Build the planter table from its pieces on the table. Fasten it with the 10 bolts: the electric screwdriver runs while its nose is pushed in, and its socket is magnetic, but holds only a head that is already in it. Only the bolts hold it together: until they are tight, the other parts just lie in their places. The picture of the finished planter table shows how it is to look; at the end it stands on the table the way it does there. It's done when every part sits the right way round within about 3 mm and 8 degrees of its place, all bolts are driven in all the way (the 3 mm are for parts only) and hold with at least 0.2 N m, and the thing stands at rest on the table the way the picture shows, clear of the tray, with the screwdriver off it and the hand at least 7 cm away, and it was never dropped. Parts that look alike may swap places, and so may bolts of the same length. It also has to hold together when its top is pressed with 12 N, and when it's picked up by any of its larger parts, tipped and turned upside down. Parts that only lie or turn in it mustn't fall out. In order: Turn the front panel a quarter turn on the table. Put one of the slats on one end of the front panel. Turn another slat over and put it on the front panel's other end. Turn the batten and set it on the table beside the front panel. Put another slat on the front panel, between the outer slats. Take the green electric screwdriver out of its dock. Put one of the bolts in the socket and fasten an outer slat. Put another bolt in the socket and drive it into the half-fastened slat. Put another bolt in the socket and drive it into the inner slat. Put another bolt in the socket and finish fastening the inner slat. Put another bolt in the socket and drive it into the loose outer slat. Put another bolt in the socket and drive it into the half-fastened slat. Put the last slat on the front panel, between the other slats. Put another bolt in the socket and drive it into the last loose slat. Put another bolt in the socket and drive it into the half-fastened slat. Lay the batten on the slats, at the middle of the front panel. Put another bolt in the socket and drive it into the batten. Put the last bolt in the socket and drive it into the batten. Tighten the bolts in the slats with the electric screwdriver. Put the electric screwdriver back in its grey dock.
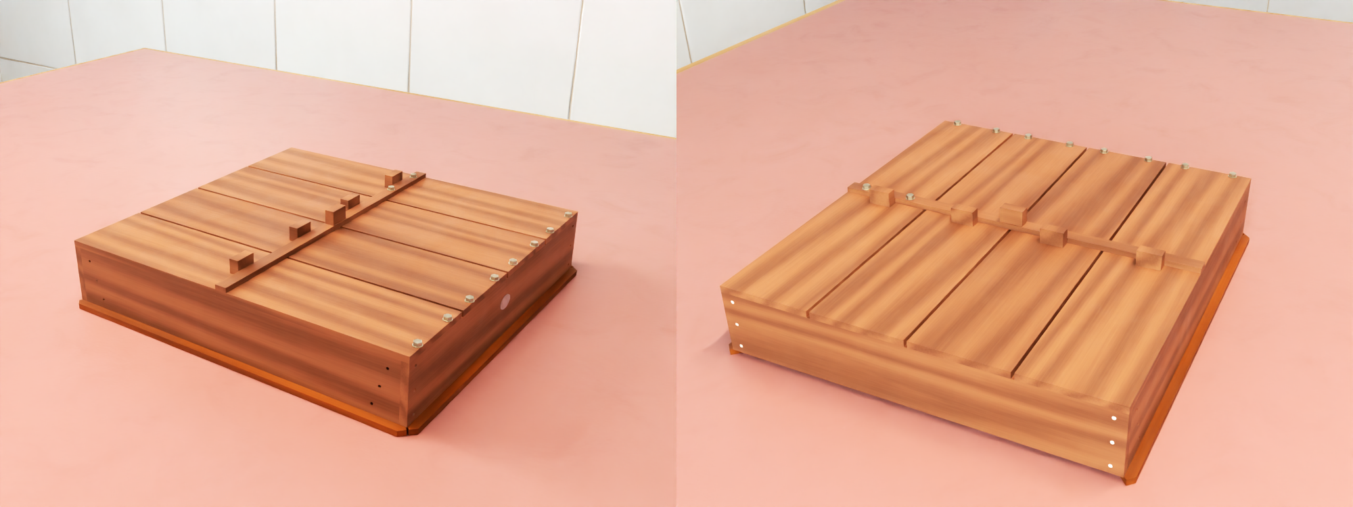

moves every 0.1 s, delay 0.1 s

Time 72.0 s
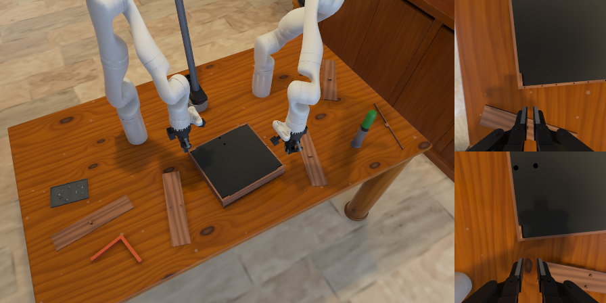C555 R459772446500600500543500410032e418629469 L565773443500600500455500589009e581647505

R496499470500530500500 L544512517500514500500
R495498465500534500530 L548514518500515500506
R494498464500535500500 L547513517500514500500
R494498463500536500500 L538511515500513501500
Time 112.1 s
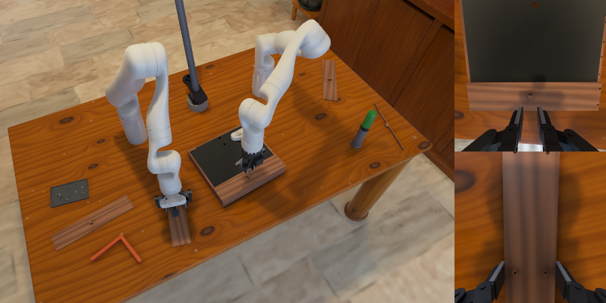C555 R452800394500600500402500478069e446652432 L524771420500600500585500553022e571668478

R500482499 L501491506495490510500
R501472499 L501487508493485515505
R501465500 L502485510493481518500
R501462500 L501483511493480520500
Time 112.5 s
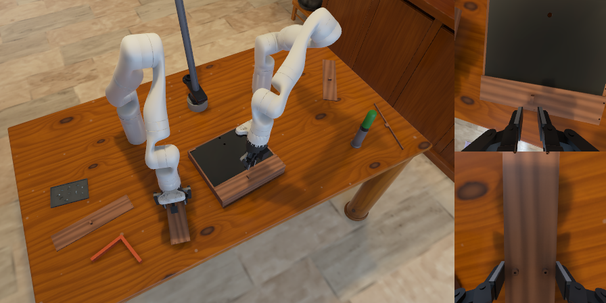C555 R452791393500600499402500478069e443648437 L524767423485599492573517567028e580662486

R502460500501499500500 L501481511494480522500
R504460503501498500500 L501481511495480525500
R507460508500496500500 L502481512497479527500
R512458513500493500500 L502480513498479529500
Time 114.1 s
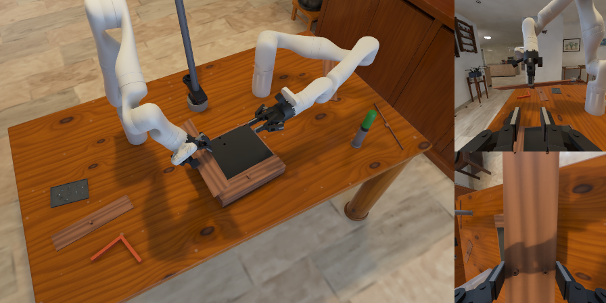C555 R481741416547585524424553461069e419631459 L527734442415504448448503585031e650727540

R525493513512501476500 L500498501500500503503
R526493514513501476500e506512467 L500500500500500501496
R527492513513501475500
R528493513514501474500
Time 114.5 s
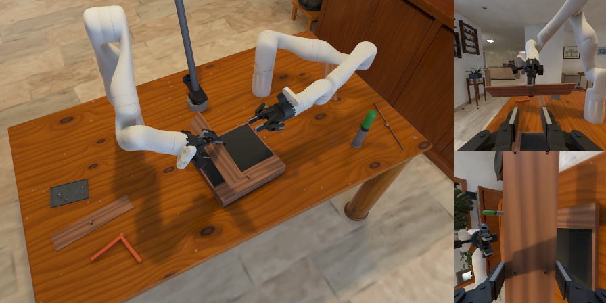C555 R492738422572559537447581472069e420635448 L527733443415500448448500585031e651734541

R529493513514501473500
R529493512514501473500
R526492511514501475500
R521493509512501479500
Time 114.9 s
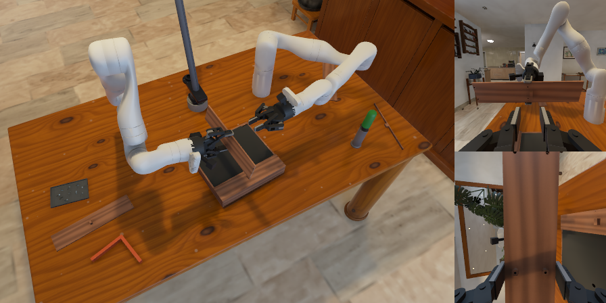C555 R505734428587521545482598490069e424646428 L527733443415500448448500585030e651734541

R514497505508501486500
R507500503505501492500
hold
hold
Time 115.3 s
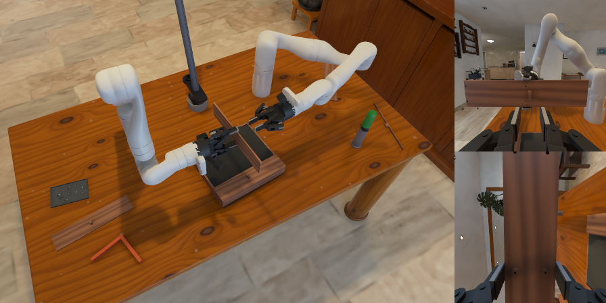C555 R510733430589500545500600500069e428657415 L527733443415500448448500585030e651734541

hold
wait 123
L498500499
L495500497500500500503
L488500494500500500503
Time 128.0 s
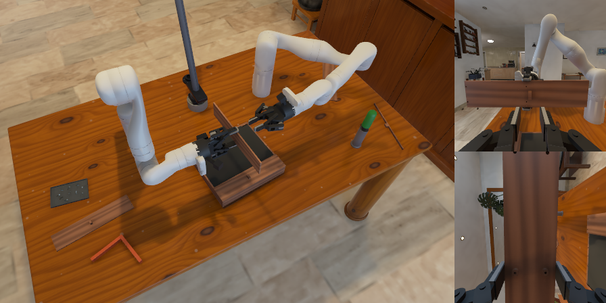C555 R510733430589500545500600500069e428658414 L527733443415500448448500585030e651734541

L483500490500500499495
L478500489
L480501487
L482501489501500500500
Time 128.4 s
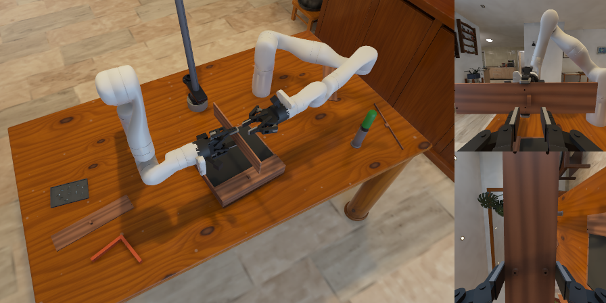C555 R510733430589500545500600500069e428658414 L520734439415501448448501585031e649734531

L486500490
L489500493
L492500495
L496499497
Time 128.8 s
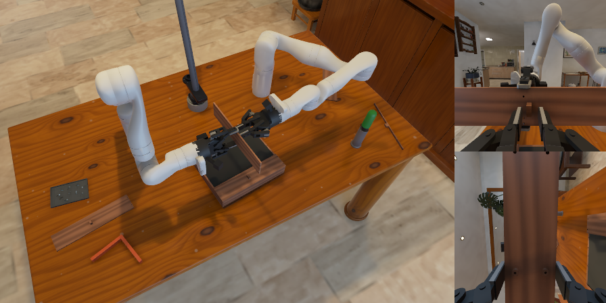C555 R510733430589500545500600500069e428658414 L513734435414502448448500586025e646733522

L498499499
hold
L500500500500500500475
hold
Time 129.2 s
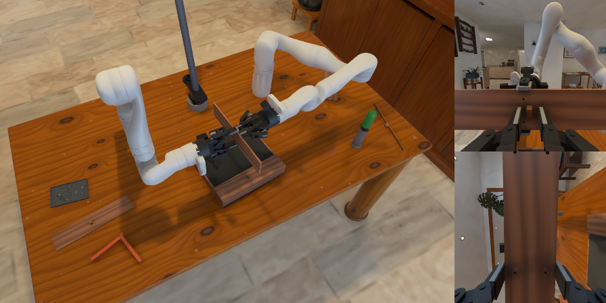C555 R510733430589500545500600500069e428658414 L512734434414502448448500586025e645733520

hold
hold
hold
hold
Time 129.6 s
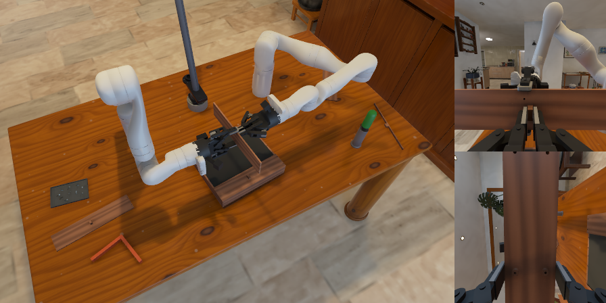C555 R510733430589500545500600500069e428658414 L512734434415502448448500585007e645733521

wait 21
R498500498500500500514
R494500496
R486500492500500501516
R475501486499501502500e488497498
R467503488497500505500 L502500499500499499500
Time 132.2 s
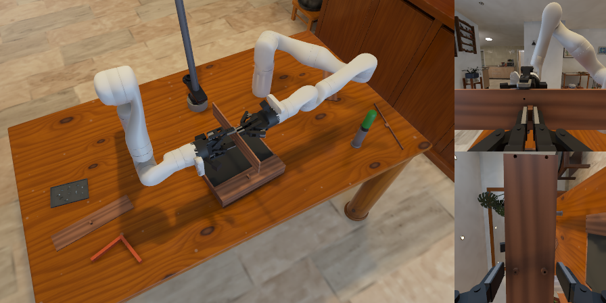C555 R507733428589500545500600500085e426658413 L512734434414502448448500586007e645733520

R459506490494500512500 L501500500501500498500
R453508493490499520500 L501500501503500495500
R451510497487499526500 L503501500506499491500
R450512500485499529500 L503501501508500488500
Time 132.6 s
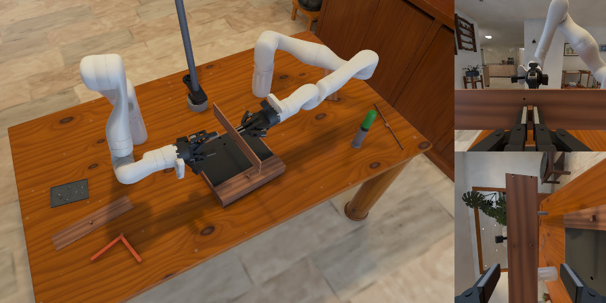C555 R490735424588519544483598491085e418649422 L512734434415506448448500585007e645727521

R450512501485499530500 L504501502508500486500
R452511500485499529500 L504500502509500485500
R456510500486499528500 L504500502510500484500
R458509500487499527500 L503501502510500483500
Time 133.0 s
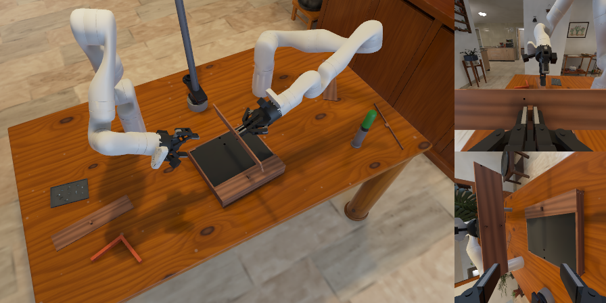C555 R469740424571561535446579473085e412633448 L514734435418529450448500585007e638692524

R459508499487499525500 L504502502510500483500
R461507498487499524500 L504501502510500483500
R464507499488499523500 L505501502511501482500
R466506499489500521500 L505501503512500481500
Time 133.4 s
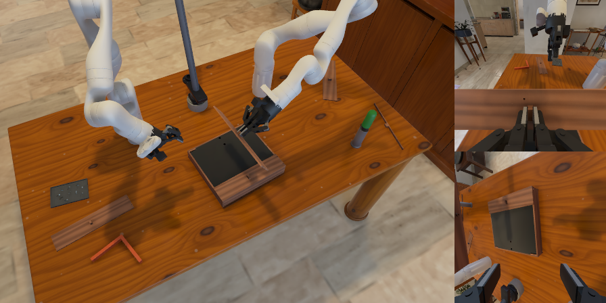C555 R451744424544587522422549461085e406628468 L516735436429555456448500585007e617659528

R468506500490500521500 L506501502512500480500
R470506500490499520500 L506501503512500480500
R472506499490499519500 L507501503512500479500
R476505498492499516500 L506501503512500479500
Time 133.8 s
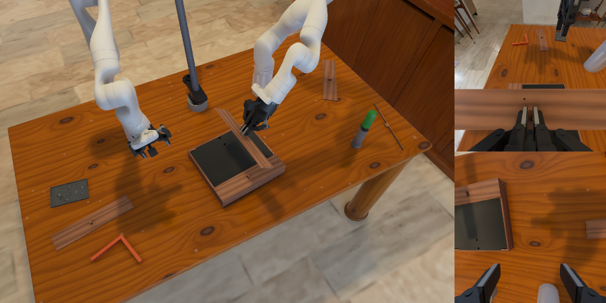C555 R437746424517598509412519456085e401627479 L518736437448579469448499585007e590640528

R485503499495499510500 L506501503512500479500
R493502500497499506500 L506502504512499480500
L504503505512498481500
L501505506511496482500
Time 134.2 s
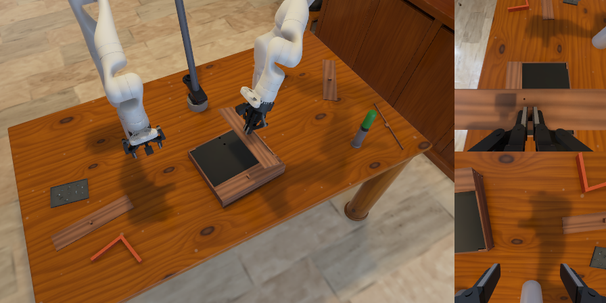C555 R430748424501600500411501455085e399626482 L521736439474595485447499585007e572636521

L499507507510493485500
L495510510508489488500
L491513512506484493500
L487514514503482496500
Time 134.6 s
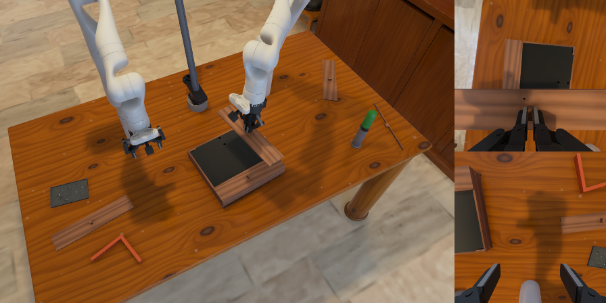C555 R430748424500600500411500455085e399626482 L521738443496600498438499578007e561638512

L486514515502480498500
L484513515500480499500
L485513515500479500500
L485513514500479500500
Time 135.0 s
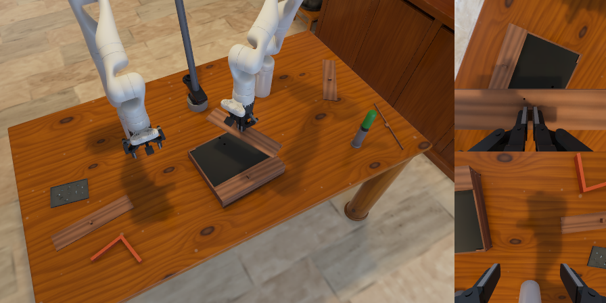C555 R430748424500600500411500455085e399626482 L515743449500600500417500556007e554638511

L485513514500479500500
L484513515500480500500
L485513514499480500500
L485513514500480500500
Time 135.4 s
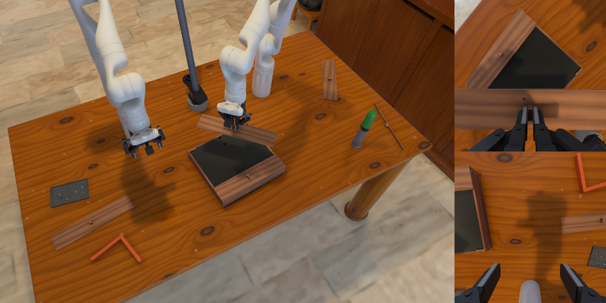C555 R430748424500600500411500455085e399626482 L509749455500600501404500527007e549636513

L485513515500479500500
L485512515500479500500
L485512515499480500500
L487513515500480500500
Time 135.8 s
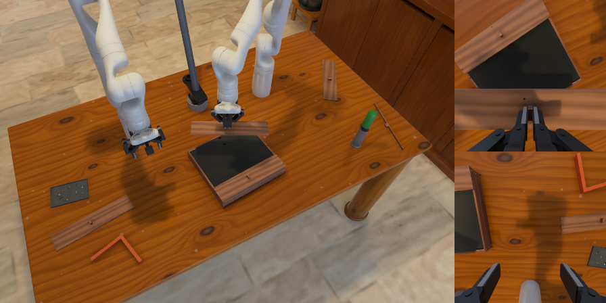C555 R430748424500600500411500455085e399626482 L502755462500600501400500496007e544636514

L486513515500480500500
L486514514500481500500
L486516514500482500500
L488518512500483500500
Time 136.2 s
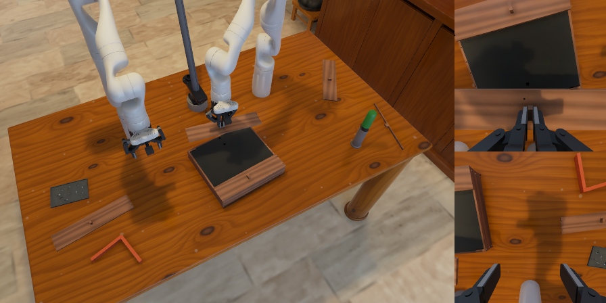C555 R430748424500600500411500455085e399626482 L496761468500600501406500466007e539636515

L490522509500486500500
L493525506500491500500
L497526503
L500521501
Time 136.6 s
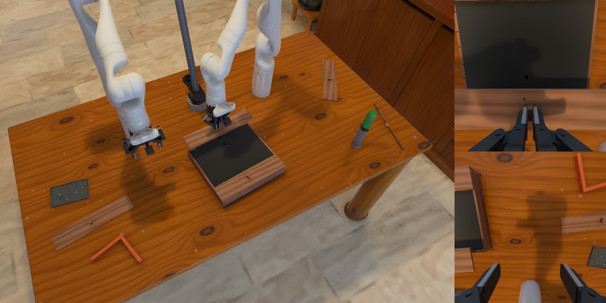C555 R430748424500600500411500455085e399626482 L491771472500600501415500447007e533638512

L501512500
L500505501
hold
hold
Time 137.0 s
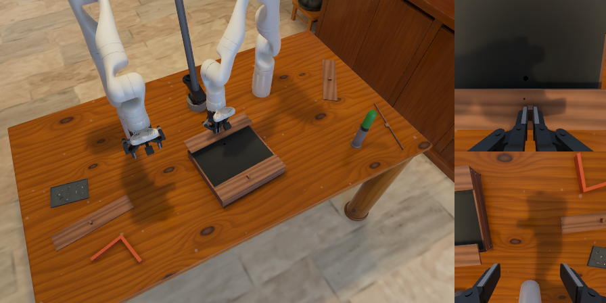C555 R430748424500600500411500455085e399626482 L491777472500600501415500447007e531640509

hold
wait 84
L500501499
L502502497498499499500
L504504494496499497500
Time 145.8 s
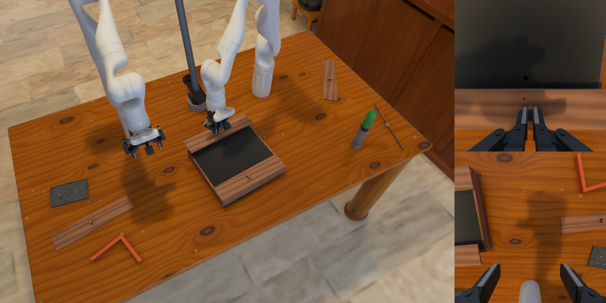C555 R430748424500600500411500455085e399626482 L491777472500600501415500447007e531640509

L506506491493500495500
L507508489492501495500
L506509493493501496500
L503508496495500497500
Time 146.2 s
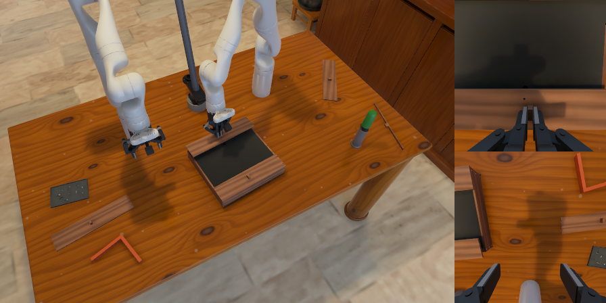C555 R430748424500600500411500455085e399626482 L494780468505600492415500447007e526640510

L501506498
L501504499
hold
L500502500
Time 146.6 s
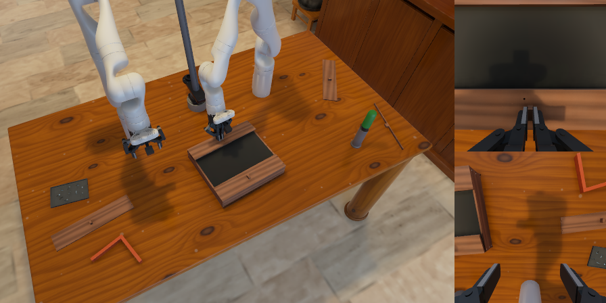C555 R430748424500600500411500455085e399626482 L494783467508599488415500447007e522641510

L500502500
L500502500
L500502500
L500502501
hold
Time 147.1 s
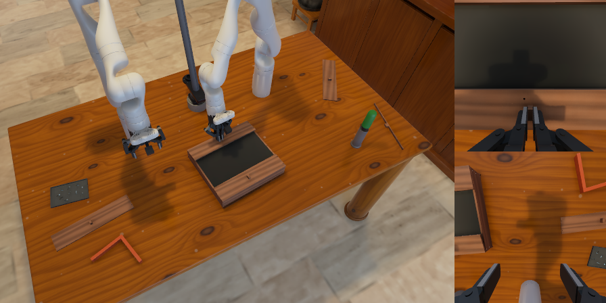C555 R430748424500600500411500455085e399626482 L494784467508599488415500447007e522641510

L499502501
hold
L499500500
hold
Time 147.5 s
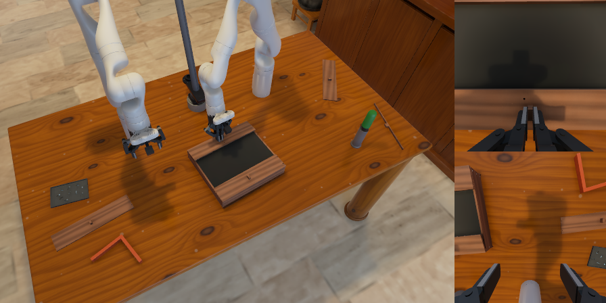C555 R430748424500600500411500455085e399626482 L494784467508599488415500447007e521641510

hold
L500500500501500500500
L500501500502500501500
L501502500504499502500
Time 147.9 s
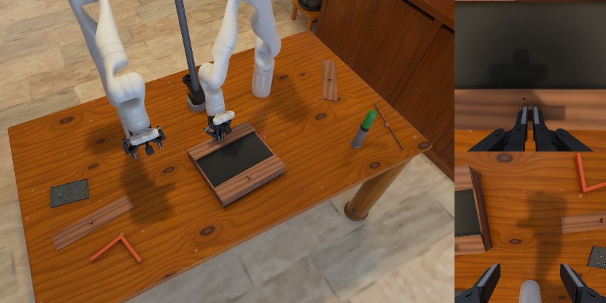C555 R430748424500600500411500455085e399626482 L494784467508599489415500447007e522641510

L501502499505499503500
L501502499505500503500
L501502499504501503500e514504488
L500501499503501502500
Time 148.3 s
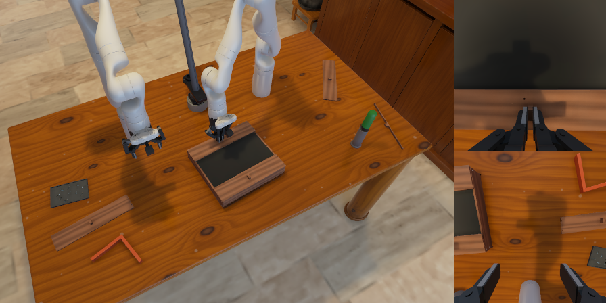C555 R430748424500600500411500455085e399626482 L495785467504600496415501447007e526643505

L500501500502501502500
L500501499502500501500
L500501499502499501515
hold
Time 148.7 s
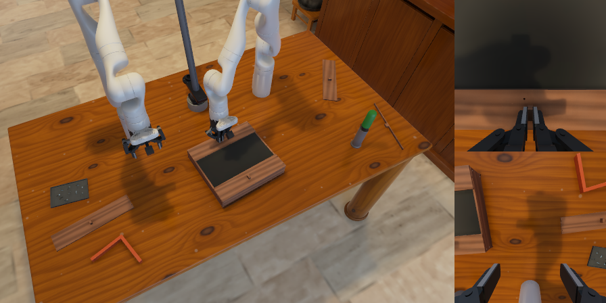C555 R430748424500600500411500455085e399626482 L495785467501600499415501447007e530644502

hold
hold
hold
L501498500
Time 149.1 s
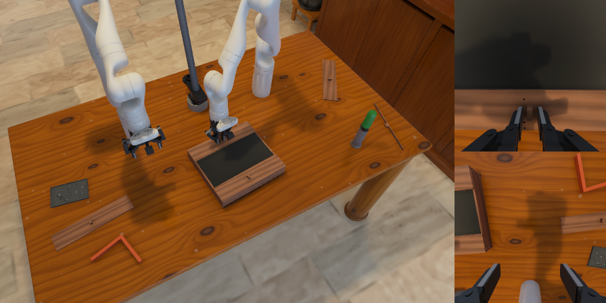C555 R430748424500600500411500455085e399626482 L495785467501600500415501447022e530644501

L500495500
L500488500
L500481500
L500474499
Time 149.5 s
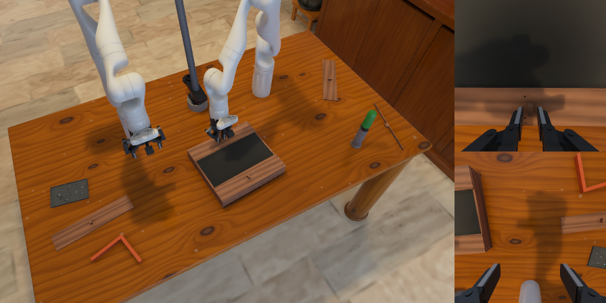C555 R430748424500600500411500455085e399626482 L495782467501600499415500447022e531643503

L499473499
L500480499
L501490501
L500496501
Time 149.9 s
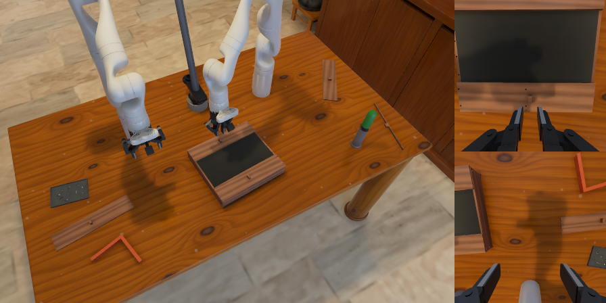C555 R430748424500600500411500455085e399626482 L495772467501600500415501447022e534639509

hold
L500500500
hold
hold
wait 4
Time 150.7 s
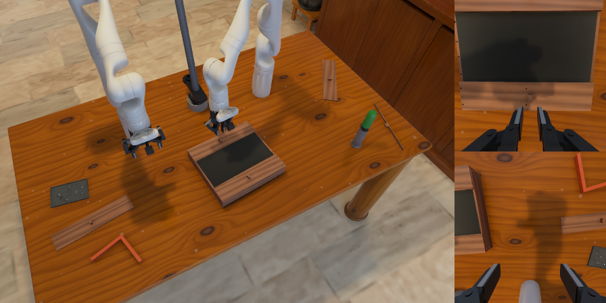C555 R430748424500600500411500455085e399626482 L495771467501600500415501447022e534639510

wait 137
L501500499500500500504
L504500498
L513501495500501500505
L525501491500502501500
L537501486500502501503
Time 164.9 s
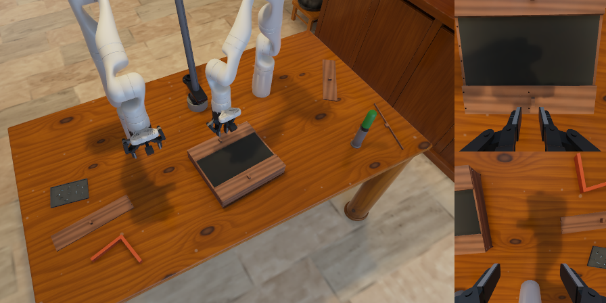C555 R430748424500600500411500455085e399626482 L499772465501600500415501448027e536639510

L545500484501503501500
L549501484501503500500
L551501485500503500500
L551502487
